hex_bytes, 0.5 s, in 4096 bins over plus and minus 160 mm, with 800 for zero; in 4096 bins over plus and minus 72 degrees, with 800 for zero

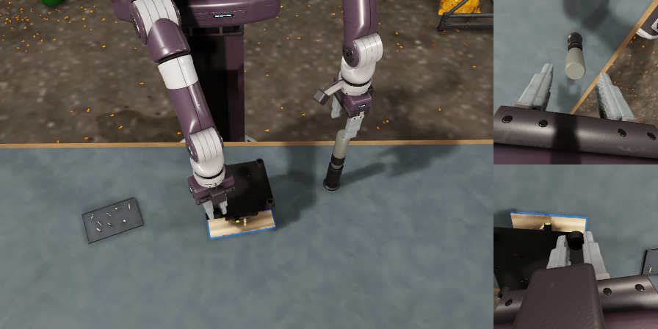R -80 961 573, 5 99 -10, -90 0 -43, 22. L 228 832 736, 0 100 1, -32 -1 95, 60. Base. Camera 1101, 0 81 59, 100 1 0

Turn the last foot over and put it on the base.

78081782E800800800CAA8008008008008008005D1800800800
